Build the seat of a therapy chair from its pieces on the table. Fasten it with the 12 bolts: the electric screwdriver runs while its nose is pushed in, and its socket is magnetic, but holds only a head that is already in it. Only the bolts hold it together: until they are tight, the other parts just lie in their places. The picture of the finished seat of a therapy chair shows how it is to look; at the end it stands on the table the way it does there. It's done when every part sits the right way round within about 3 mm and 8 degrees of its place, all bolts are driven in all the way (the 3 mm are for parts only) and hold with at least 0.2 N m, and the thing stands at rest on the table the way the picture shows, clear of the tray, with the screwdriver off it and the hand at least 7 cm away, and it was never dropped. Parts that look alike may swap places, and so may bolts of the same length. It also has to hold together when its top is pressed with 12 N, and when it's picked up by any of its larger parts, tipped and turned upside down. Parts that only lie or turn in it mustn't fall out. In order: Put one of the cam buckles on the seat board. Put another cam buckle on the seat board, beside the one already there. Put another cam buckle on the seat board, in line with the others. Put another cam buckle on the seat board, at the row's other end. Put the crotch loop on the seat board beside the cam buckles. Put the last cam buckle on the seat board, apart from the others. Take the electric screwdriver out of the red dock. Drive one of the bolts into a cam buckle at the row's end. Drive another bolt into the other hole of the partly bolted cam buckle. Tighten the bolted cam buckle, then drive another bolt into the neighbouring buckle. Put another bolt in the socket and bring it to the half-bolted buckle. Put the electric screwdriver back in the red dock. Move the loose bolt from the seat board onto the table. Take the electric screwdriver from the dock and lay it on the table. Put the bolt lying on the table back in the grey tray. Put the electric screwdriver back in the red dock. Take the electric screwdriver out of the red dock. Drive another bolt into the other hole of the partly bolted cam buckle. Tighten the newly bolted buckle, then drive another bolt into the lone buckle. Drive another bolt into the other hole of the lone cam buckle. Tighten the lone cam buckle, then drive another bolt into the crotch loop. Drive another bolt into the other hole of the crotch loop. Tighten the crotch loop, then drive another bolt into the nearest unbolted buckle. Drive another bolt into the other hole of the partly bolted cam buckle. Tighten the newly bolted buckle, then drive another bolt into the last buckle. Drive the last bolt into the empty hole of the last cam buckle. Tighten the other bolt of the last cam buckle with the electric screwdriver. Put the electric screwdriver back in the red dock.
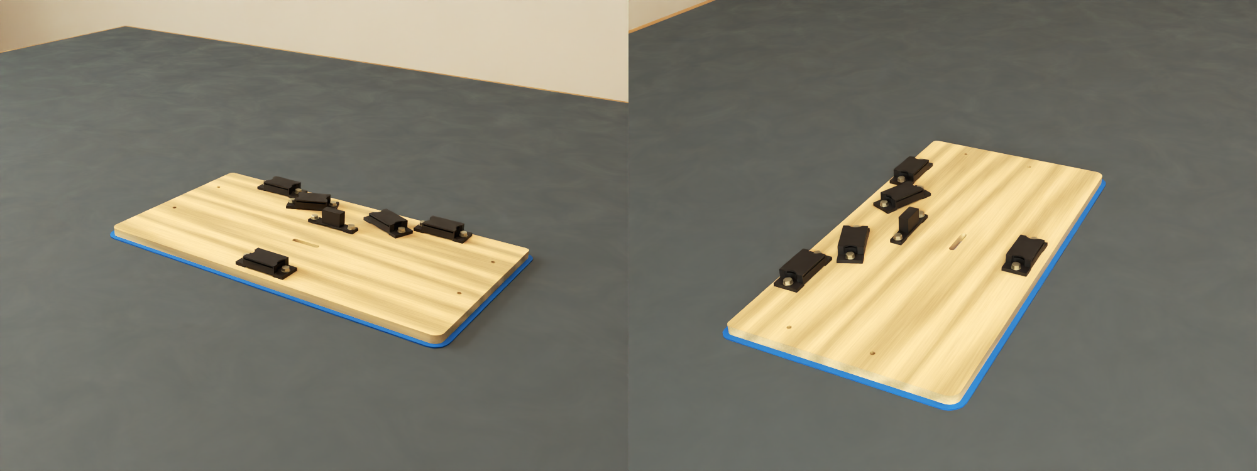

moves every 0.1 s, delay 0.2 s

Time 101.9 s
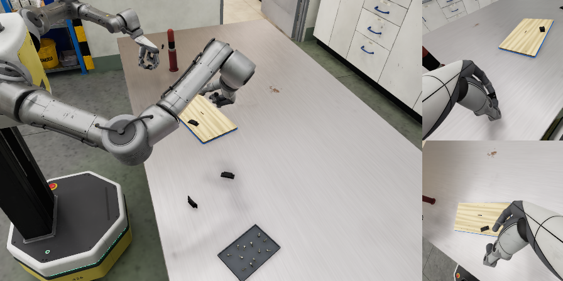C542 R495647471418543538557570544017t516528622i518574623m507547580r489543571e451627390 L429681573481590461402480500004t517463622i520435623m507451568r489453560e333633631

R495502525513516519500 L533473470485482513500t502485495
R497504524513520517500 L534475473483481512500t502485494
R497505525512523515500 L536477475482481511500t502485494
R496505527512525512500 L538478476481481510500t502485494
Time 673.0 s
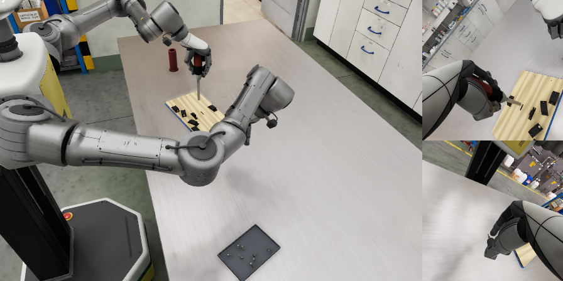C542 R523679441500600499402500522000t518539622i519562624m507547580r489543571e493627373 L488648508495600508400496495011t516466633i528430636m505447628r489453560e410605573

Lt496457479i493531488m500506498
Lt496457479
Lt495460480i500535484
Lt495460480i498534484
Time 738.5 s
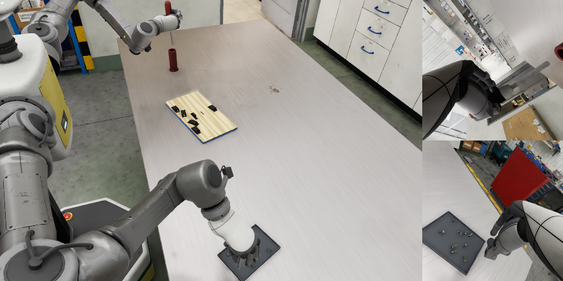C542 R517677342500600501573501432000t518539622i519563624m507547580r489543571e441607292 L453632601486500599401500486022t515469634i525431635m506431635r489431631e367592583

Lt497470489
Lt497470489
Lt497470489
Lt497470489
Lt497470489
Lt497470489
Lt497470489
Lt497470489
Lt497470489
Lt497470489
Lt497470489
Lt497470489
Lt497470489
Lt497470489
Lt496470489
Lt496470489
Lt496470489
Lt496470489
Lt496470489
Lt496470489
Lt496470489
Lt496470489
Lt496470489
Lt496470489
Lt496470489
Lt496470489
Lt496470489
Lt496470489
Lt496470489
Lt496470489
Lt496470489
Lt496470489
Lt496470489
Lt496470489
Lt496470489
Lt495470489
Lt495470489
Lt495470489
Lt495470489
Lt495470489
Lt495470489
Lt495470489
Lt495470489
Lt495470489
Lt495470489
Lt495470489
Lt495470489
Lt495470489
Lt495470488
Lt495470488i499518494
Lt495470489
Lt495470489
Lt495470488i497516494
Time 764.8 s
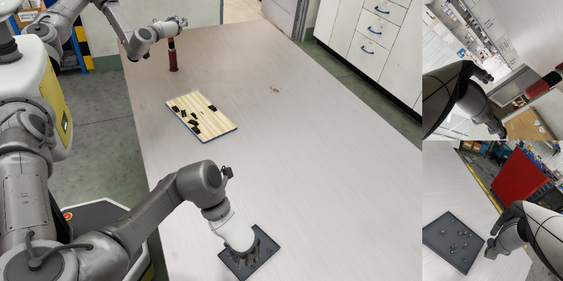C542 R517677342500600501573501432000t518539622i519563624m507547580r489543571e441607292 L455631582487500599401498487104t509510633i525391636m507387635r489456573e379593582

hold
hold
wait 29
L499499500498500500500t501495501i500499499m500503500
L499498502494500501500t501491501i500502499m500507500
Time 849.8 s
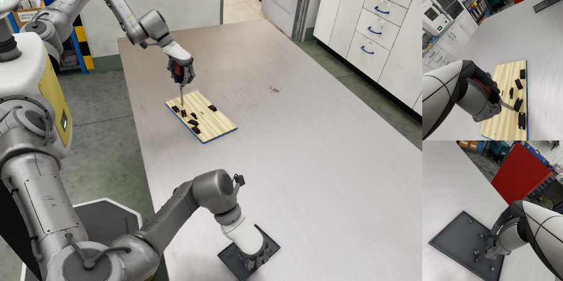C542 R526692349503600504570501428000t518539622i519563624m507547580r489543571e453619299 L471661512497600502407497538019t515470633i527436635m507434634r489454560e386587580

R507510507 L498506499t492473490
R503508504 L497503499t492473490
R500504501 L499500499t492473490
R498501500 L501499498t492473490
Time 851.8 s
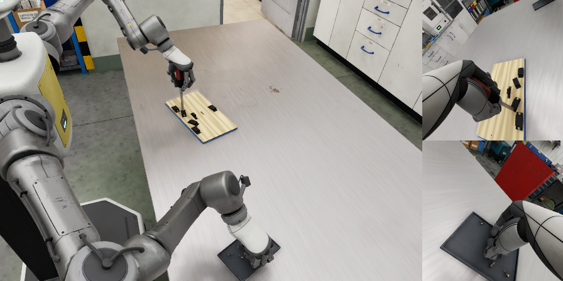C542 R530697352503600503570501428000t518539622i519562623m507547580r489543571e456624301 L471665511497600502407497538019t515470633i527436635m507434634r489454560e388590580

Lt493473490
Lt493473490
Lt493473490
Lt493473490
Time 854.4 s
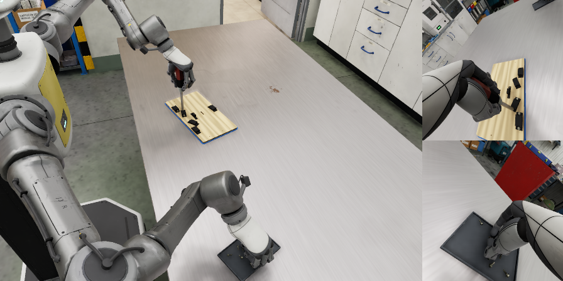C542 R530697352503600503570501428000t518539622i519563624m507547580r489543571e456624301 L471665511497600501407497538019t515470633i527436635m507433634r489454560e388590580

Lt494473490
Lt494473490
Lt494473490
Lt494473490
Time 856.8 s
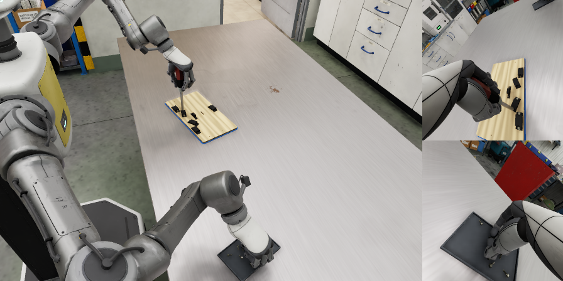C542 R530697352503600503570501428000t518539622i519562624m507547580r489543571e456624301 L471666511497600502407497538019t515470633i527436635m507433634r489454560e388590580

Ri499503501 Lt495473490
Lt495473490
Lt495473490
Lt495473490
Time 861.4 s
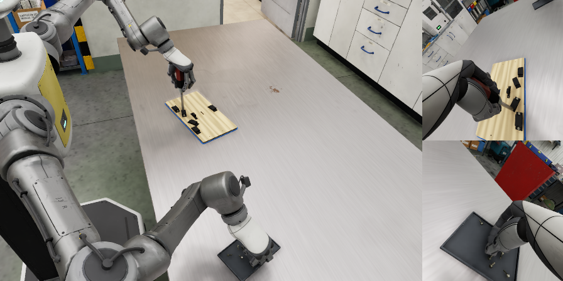C542 R530698352503600504570501428000t519545622i520557622m507548570r489545562e456625301 L471666511497600502407497538019t515470633i526435635m507434634r489454560e388590580

Rt499504499 Lt495472490
Rt499504499 Lt495472490
Rt499504499 Lt495472490
Rt499504498 Lt495472490
Rt499504498 Lt495472490
Rt499504499 Lt495472490
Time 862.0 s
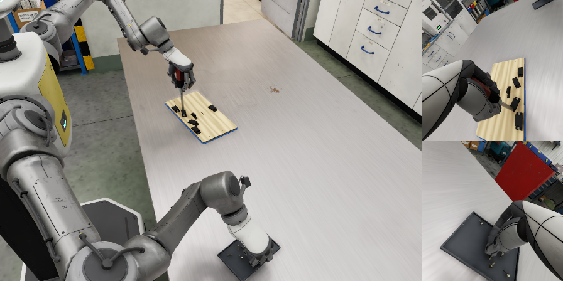C542 R530698352503600503570501428000t519545622i520557622m507548570r489545562e456625301 L471666511497600502407497538019t515470633i526435635m507434634r489454560e388590580

Rt499504499 Lt495472490
Rt499504499 Lt495472490
Rt499504498 Lt495472490
Rt499504498 Lt495472490
Rt499504498 Lt495472490
Rt499504499 Lt495472490
Rt499504499 Lt495472490
Rt499504499 Lt495472490
Rt499504498 Lt495472490
Rt499504498 Lt495472490
Rt499504498 L499502500t494472490
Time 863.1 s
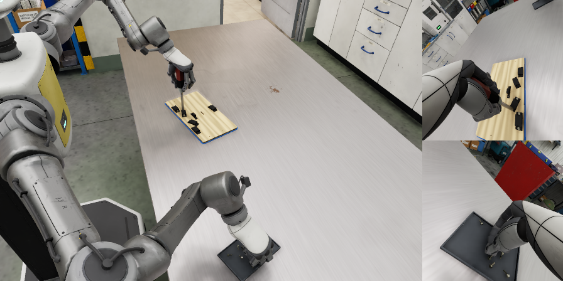C542 R530698352503600503570501428000t519545622i520557622m507548570r489545562e456625301 L471666511497600502407497538019t515470633i526435635m507434634r489454560e388590580

Rt499504499 L499503500t494472490
Rt499504499 L499505500t494472490
Rt499504499 L499505500t494472490
Rt499504498 L499504500t494472490
Rt499504498 Lt494472490
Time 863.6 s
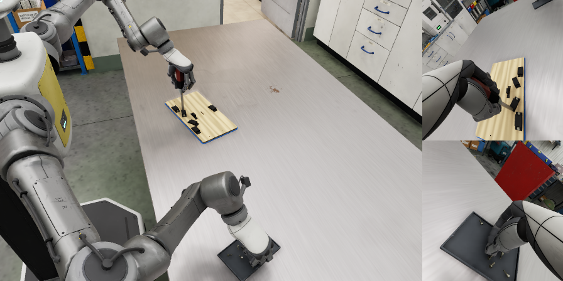C542 R530698352503600504570501428000t519545622i520557622m507548570r489545562e456625301 L471667511497600502407497538019t515470633i526436635m507434634r489454560e388591580

Rt499504498 Lt494472490
Rt499504499 Lt494472490
Rt499504499 Lt494472490
Rt498504499 Lt494472490
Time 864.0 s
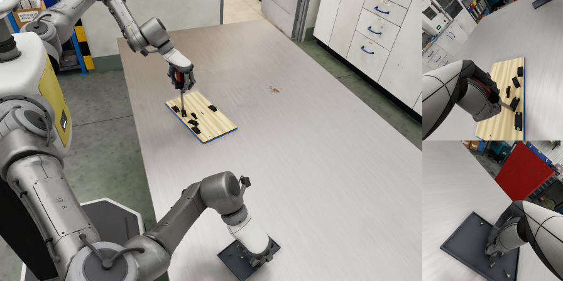C542 R530698352503600504570501428000t519545622i520557622m507548570r489545562e456625302 L471667511497600502407497538019t515470633i526436635m507434634r489454560e389591580

Rt498504498 Lt494472490
Rt498504498 Lt494472490
Rt498504498 Lt494472490
Rt498504499 Lt494472490
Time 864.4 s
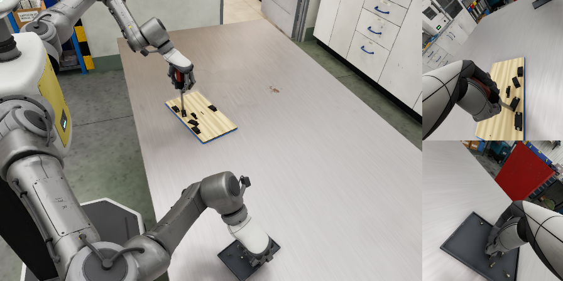C542 R530698352503600504570501428000t519545622i520557622m507548570r489545562e456625301 L471667511497600502407497538019t515470633i526436635m507434634r489454560e389591580

Rt498504499 Lt494472490
Rt498504499 Lt494472490
Rt498504498 Lt494472490
Rt498504498 Lt494472490
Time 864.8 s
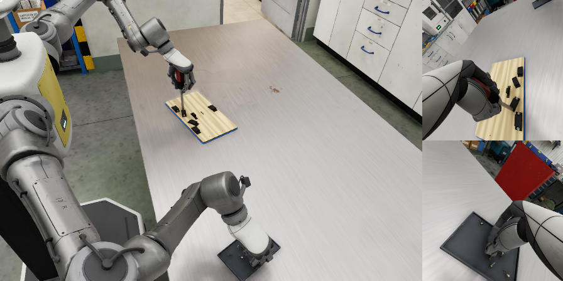C542 R530698352503600504570501428000t519545622i520557622m507548570r489545562e456625301 L471667511497600502407497538019t515470633i526436635m507434634r489454560e389591580

Rt498504498 Lt494472490
Rt498504499 Lt494472490
Rt498504499 L499503500t494472490
Rt498504499 L499504500t494472490
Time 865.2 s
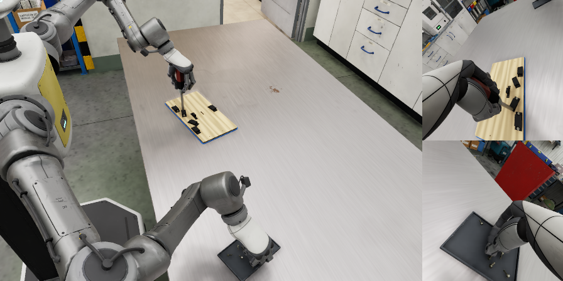C542 R530698352503600504570501428000t519545622i520557622m507548570r489545562e456625301 L471668511497600502407497538019t515470633i526436635m507434634r489454560e389591580

Rt498504498 L499504500t494472490
Rt498504498 L499504501t494472490
Rt498504498 L498504501t494472490m500510496
Rt498504499 Lt494472490
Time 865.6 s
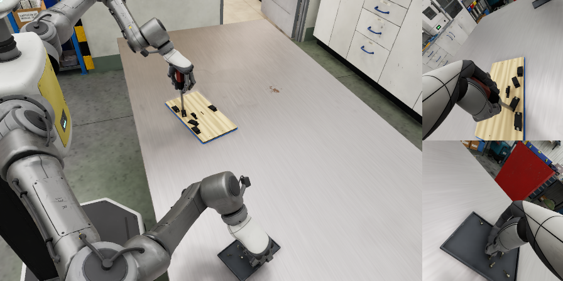C542 R530698352503600504570501428000t519545622i520557622m507548570r489545562e456625302 L471668511497600502407497538019t515470633i526436635m506434634r489454560e389592580

Rt498504499 Lt493472490
Rt498504499 Lt493472490
Rt498504498 Lt493472490
Rt498504498 L499503500500500500500t493472490
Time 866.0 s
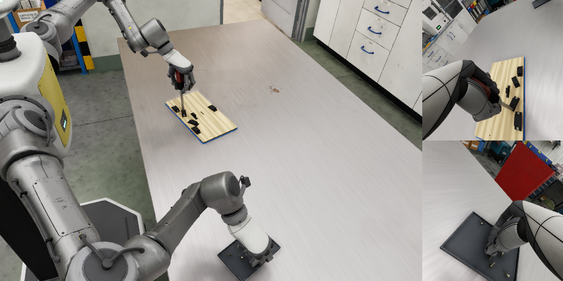C542 R530698352503600504570501428000t519545622i520557622m507548570r489545562e456625301 L471668511498600502407497538019t515470633i526436635m507434634r489454560e388592580

Rt498504498 Lt493472490
Rt498504499 Lt493472490
Rt498504499 Lt493472490i498512496
Rt498504499 Lt493472490
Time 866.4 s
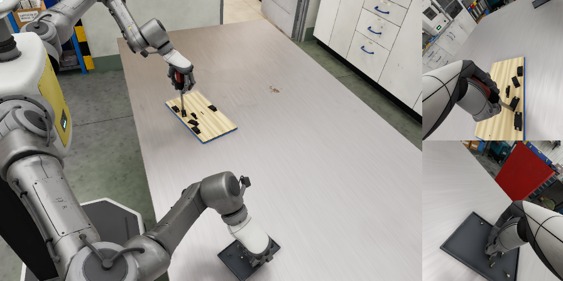C542 R530698352503600504570501428000t519545622i520557622m507548570r489545562e456625301 L471668511498600502407497538019t515470633i526436635m507434634r489454560e389592580

Rt498504498 Lt493472490
Rt498504498 Lt493472490
Rt498504498 Lt493472490
Rt498504499 Lt493472490
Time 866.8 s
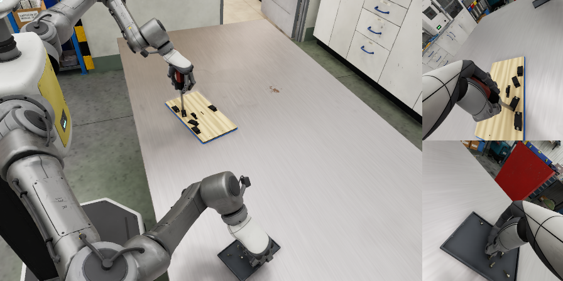C542 R530698352503600503570501428000t519545622i520557622m507548570r489545562e456625301 L471668511498600502407497538019t515470633i527436635m507433634r489454560e389592580

Rt498504499 Lt493472490
Rt498504499 Lt493472490
Rt498504498 L499501500t493472490
Rt498504498 L499499500t493472490
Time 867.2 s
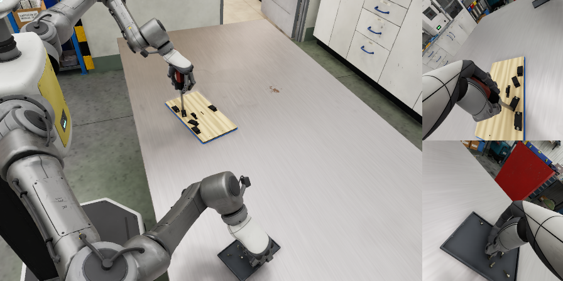C542 R530698352503600503570501428000t519545622i520557622m507548570r489545562e456625301 L471668511498600502407497538019t515470633i527436635m507433634r489454560e389592580

Rt498504498 L499498500t493472490
Rt498504499 L499498500t493472490
Rt498504499 Lt493472489
Rt498504499 Lt493472489m499511495
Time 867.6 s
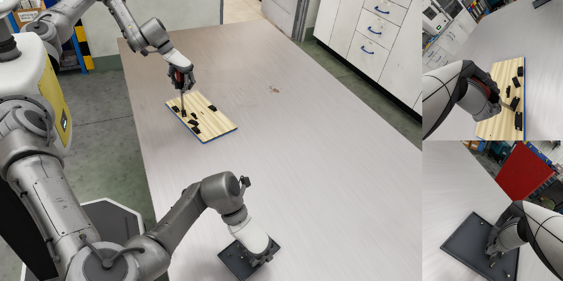C542 R530698352503600503570501428000t519545622i520557622m507548570r489545562e456625301 L471667511497600502407497538019t515470633i527436635m507433634r489454560e388591580

Rt498504498 Lt493472489
Rt498504498 Lt493472489
Rt498504498 Lt493472490
Rt498504499 Lt493472490
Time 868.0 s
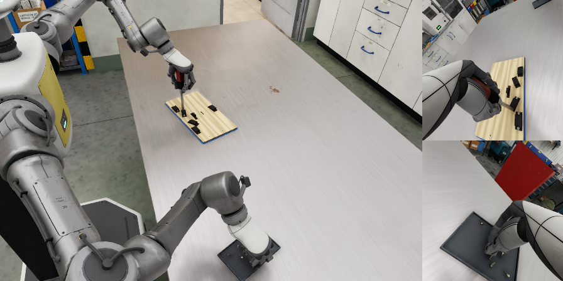C542 R530698352503600503570501428000t519545622i520557622m507548570r489545562e456625301 L471667511497600502407497538019t515470633i527436635m506433634r489454560e388591580

Rt498504499 Lt493472490
Rt498504499 Lt493472489
Rt498504498 Lt493472489
Rt498504498 Lt493472489
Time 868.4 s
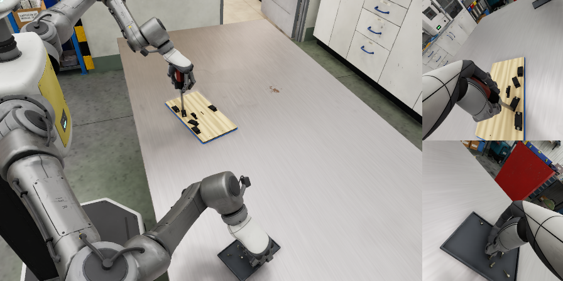C542 R530698352503600503570501428000t519545622i520557622m507548570r489545562e456625301 L471667511497600502407497538019t515470633i527436635m506433634r489454560e388591580

Rt498504498 Lt493472490
Rt498504499 Lt493472490
Rt498504499 Lt493472490
Rt498504499 Lt493472489
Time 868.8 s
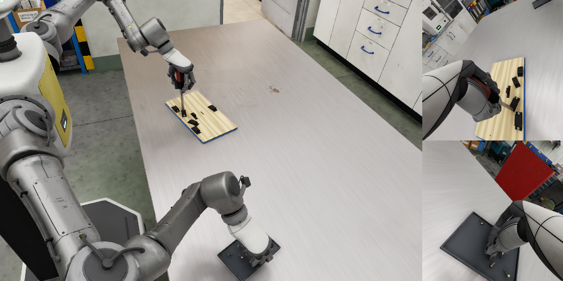C542 R530698352503600503570501428000t519545622i520557622m507548570r489545562e456625301 L471667511497600502407497538019t515470633i527436635m506433634r489454560e388591580

Rt498504498 Lt493472489
Rt498504498 Lt493472489
Rt498504498 Lt493472490
Rt498504499 Lt493472490
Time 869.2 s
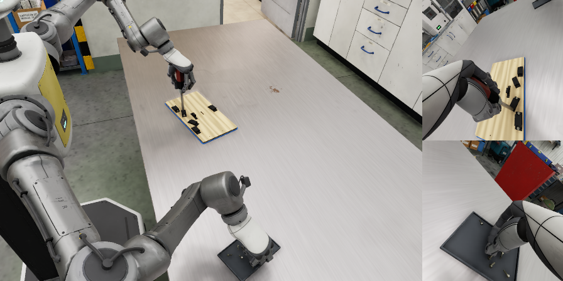C542 R530698352503600503570501428000t519545622i520557622m507548570r489545562e456625301 L471667511497600502407497538019t515470633i527436635m506433634r489454560e388591580

Rt498504499 Lt493472490
Rt498504499 Lt493472490
Rt498504498 L499497500t493472490
Rt498504498 L499486500t493472489
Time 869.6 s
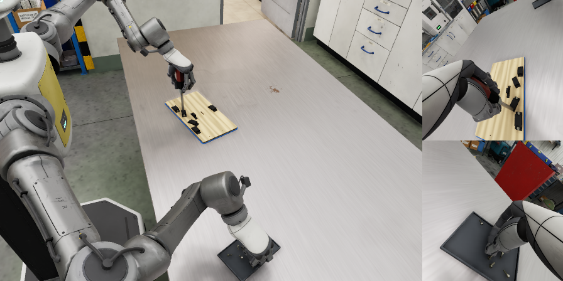C542 R530698352503600503570501428000t519545622i520557622m507548570r489545562e456625301 L471667511497600502407497538019t515470633i527436635m506433634r489454560e388591580

Rt498504498 L500476500t493472490i496513495e497483497
Rt498504499 L501481501t493472490
Rt498504499 L502492503t493472490
Rt498504499 Lt493472490
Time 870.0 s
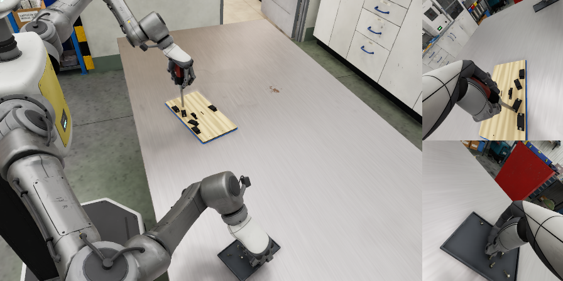C542 R530698352503600504570501428000t519545622i520557622m507548570r489545562e456625301 L471661511498600502407497538019t515470633i526435635m506433634r489454560e387587580

Rt498504498 Lt493472490
Rt498504498 Lt493472490
Rt498504498 Lt493472490
Rt498504499 Lt493472490
Rt498504499 Lt493472490
Rt498504499 Lt493472490
Rt498504498 Lt492472490
Rt498504498 Lt492472490
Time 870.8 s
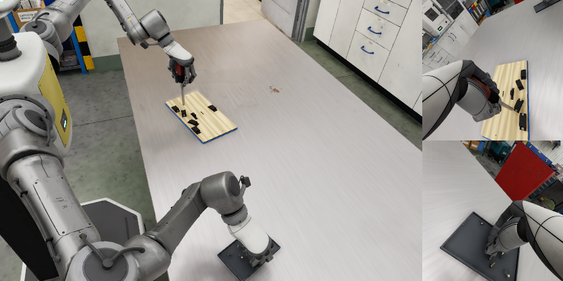C542 R530698352503600503570501428000t519545622i520557622m507548570r489545562e456625301 L472661512497600502407497538019t515470633i526435635m506433634r489454560e387586579

Rt498504498 Lt492472490
Rt498504499 Lt492472490
Rt498504499 Lt492472490
Rt498504499 Lt492472490
Rt498504498 Lt492472490
Rt498504498 Lt492472490
Rt498504498 Lt492472490
Rt498504499 Lt492472490
Rt498504499 Lt492472490
Rt498504499 Lt492472490
Rt498504498 Lt491472490
Rt498504498 Lt491472490
Rt498504498 Lt491472490
Rt498504499 Lt491472490
Rt498504499 L499498498t491472490
Rt498504499 L500499492t491472490
Rt498504498 L501501485t491472490
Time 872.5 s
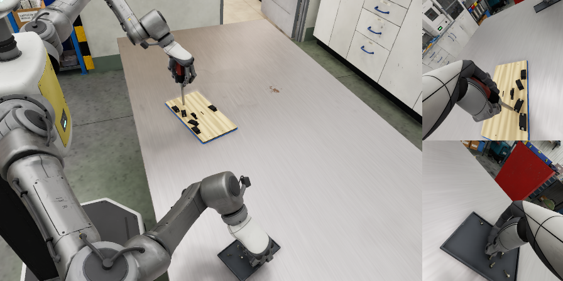C542 R530698352503600503570501428000t519545622i520557622m507548570r489545562e456625301 L472661512497600502407497538019t515470633i526435635m506433634r489454560e387586579

Rt498504498 L501503478t491472490
Rt498504498 L500504476t491472490
Rt498504499 L499506484t491472490
Rt498504499 L499507493t491472490
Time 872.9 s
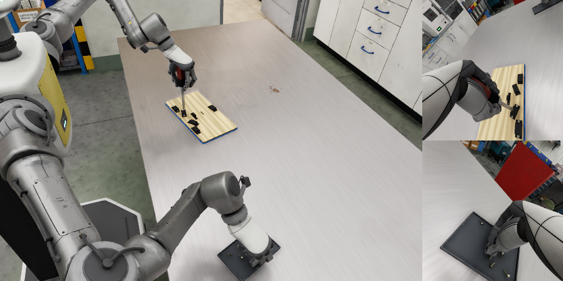C542 R530698352503600503570501428000t519545622i520557622m507548570r489545562e456625301 L472662504497600502407497538019t515470633i526435635m506433634r489454560e394589578

Rt498504499 L499506498t491472490
Rt498504498 L499504500t490472490
Rt498504498 L499503500t490472489
Rt498504498 L499503500t490472489
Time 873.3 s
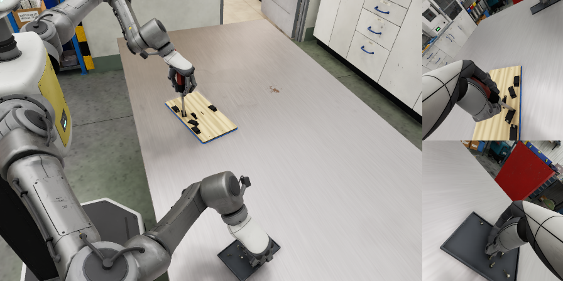C542 R530698352503600503570501428000t519545622i520557622m507548570r489545562e456625301 L472665502497600502407497538019t515470633i526435635m506433634r489454560e396592578

Rt498504499 L499503500t490472490i498513495
Rt498504499 L499504500t490472490
Rt498504499 L499505500t490472489
Rt498504498 L499506500t490472489
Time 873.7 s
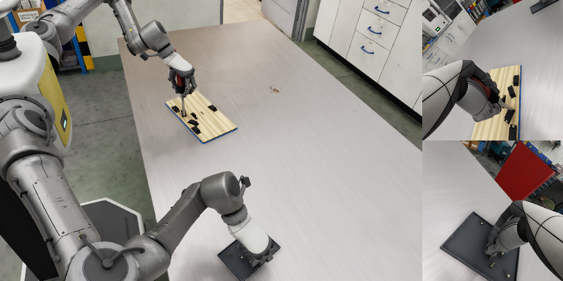C542 R530698352503600504570501428000t519545622i520557622m507548570r489545562e456625301 L472667502498600502407497538019t515470633i526436635m506433634r489454560e397593578

Rt498504498 Lt490472489
Rt498504499 L499504500t490472489
Rt498504499 L498504500t490472490
Rt498504499 L498504501t490472489
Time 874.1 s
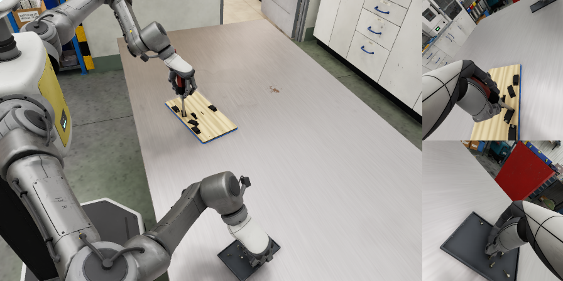C542 R530698352503600504570501428000t519545622i520557622m507548570r489545562e456625302 L473668502498600502407497538019t515470633i527436635m506434634r489454560e397593578

Rt498504498 L498504501t490472489m501510496
Rt498504498 L499505500t490472489
Rt498504498 Lt490472490
Rt498504499 Lt490472490
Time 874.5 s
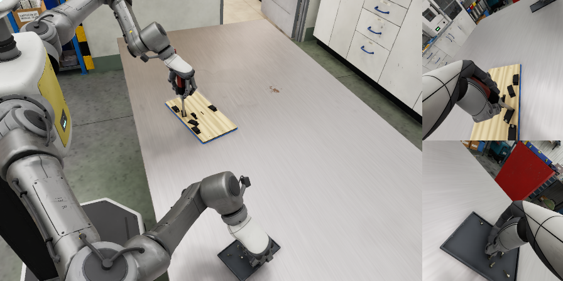C542 R530698352503600504570501428000t519545622i520557622m507548570r489545562e456625302 L473668502498600502407497538019t515470633i527436635m507433634r489454560e397594578

Rt498504499 L498503500t490472490
Rt498504499 Lt490472490i497511496
Rt498504498 Lt490472490
Rt498504498 Lt490472490
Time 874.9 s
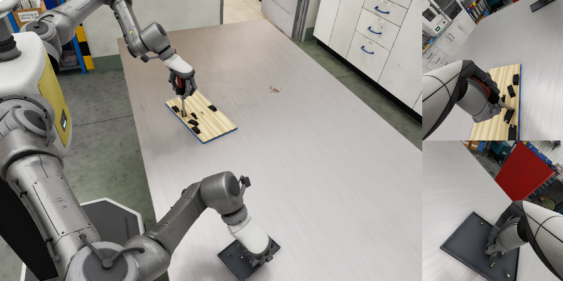C542 R530698352503600504570501428000t519545622i520557622m507548570r489545562e456625302 L473668502498600502407497538019t515470633i527436635m508433634r489454560e397594578

Rt498504498 Lt490472490
Rt498504499 Lt490472490
Rt498504499 Lt490472490
Rt498504499 Lt490472490
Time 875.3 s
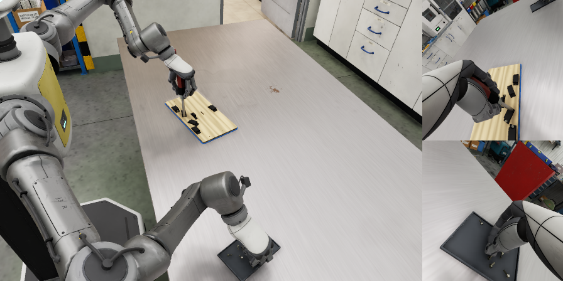C542 R530698352503600504570501428000t519545622i520557622m507548570r489545562e456625302 L473668502498600502407497538019t515470633i527436635m507433634r489454560e397594578

Rt498504498 Lt490472490
Rt498504498 Lt490472490
Rt498504499 Lt490472490i497512496
Rt498504499 Lt490472490
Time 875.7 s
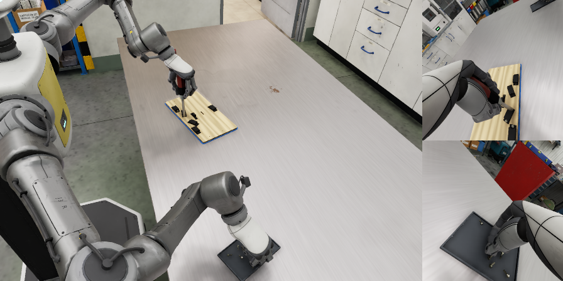C542 R530698352503600503570501428000t519545622i520557622m507548570r489545562e456625302 L473668502498600502407497537019t515470633i526436635m507433634r489454560e397594578

Rt498504499 Lt490472490
Rt498504498 Lt490472490
Rt498504498 Lt490472490
Rt498504499 Lt490472490
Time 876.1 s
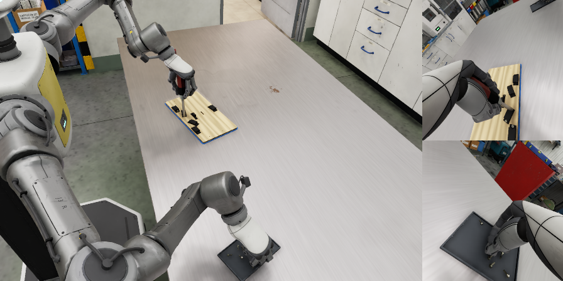C542 R530698352503600504570501428000t519545622i520557622m507548570r489545562e456625302 L473668502498600502407497538019t515470633i526436635m508433634r489454560e397594578

Rt498504499 Lt491472490
Rt498504499 Lt491472490
Rt498504498 L498500500t491472490e501497499
Rt498504498 L498498500t491472490
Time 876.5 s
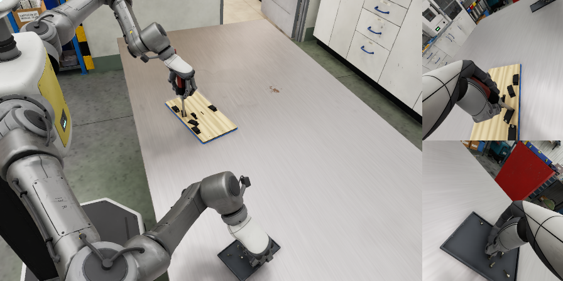C542 R530698352503600504570501428000t519545622i520557622m507548570r489545562e456625302 L473668502498600502407497538019t515470633i526436635m508433634r489454560e397594578

Rt498504499 L498499500t491472490
Rt498504499 L499499500t491472490m499510496
Rt498504499 Lt491472490
Rt498504498 Lt491472490
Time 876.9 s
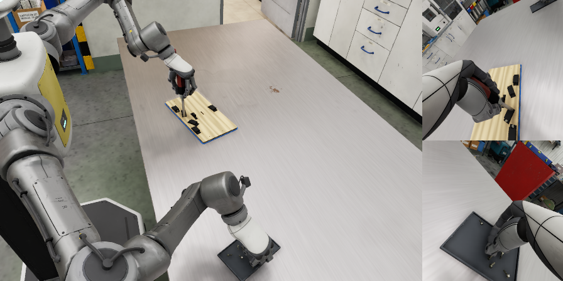C542 R530698352503600503570501428000t519545622i520557622m507548570r489545562e456625301 L472668502498600502407497538019t515470633i526436635m507433634r489454560e397593578

Rt498504498 Lt491472490
Rt498504498 Lt490472490
Rt498504499 Lt490472490
Rt498504499 Lt490472490
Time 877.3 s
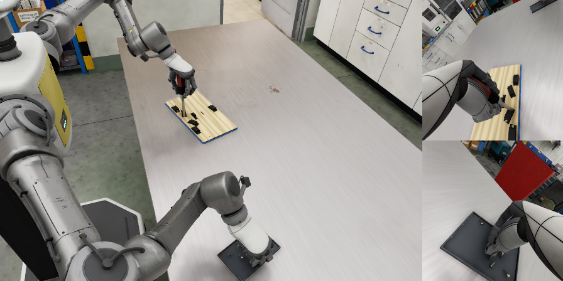C542 R530698352503600503570501428000t519545622i520557622m507548570r489545562e456625301 L473667502497600502407497538019t515470633i526436635m507433634r489454560e397592578

Rt498504499 Lt490472490
Rt498504498 Lt490472490
Rt498504498 Lt490472490
Rt498504499 Lt490472490
